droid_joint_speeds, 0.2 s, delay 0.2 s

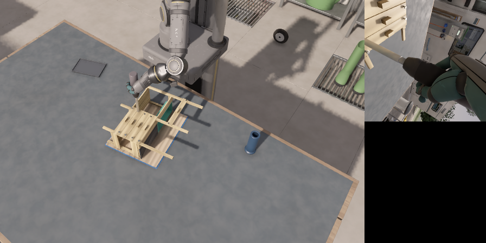R joints -55 21 -17 116 -65 67 56, 431 79 250, -6 -85 -52, 100 -1 -9, 0, tips 14 40 103, 18 46 103, 4 31 100. Torso joints 571. Base. Camera 972 724 1138, -48 -35 -81, -60 80 1

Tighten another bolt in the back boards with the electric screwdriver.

[-0.01, -0.25, 0.00, 0.02, 0.02, 0.13, -0.20, 1.00, 0.000, 0.000, 0.000, 0.000, 0.000, 0.000, 0.000, 0.000, 0.000, 0.000, 0.000, 0.000, 0.00]
